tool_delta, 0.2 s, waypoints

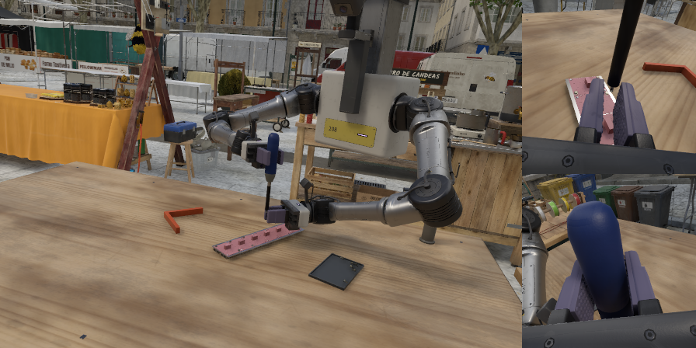R 54 235 974, 49 -1 -87, -87 0 -49, 32. L 61 407 984, -94 1 -33, -33 0 94, 14. Base. Camera 501, 2 28 96, 100 -9 0

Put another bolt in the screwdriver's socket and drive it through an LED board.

R501500500500500500469 L499500500 B500500500
